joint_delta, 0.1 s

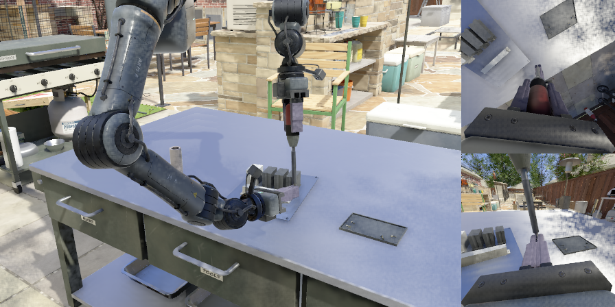R joints -18 44 -47 94 23 31 -165, 343 -167 103, 78 62 -5, 62 -76 21, 2. L joints 100 -2 -112 105 -52 -2 33, 346 -122 264, 3 -25 -97, 28 -93 24, 34. Torso joints 529. Base. Camera 212 -1180 601, -2 93 -36, 100 1 -3

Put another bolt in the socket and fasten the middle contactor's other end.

R496515499526494460498498 L499498500500501498501476 B500500500
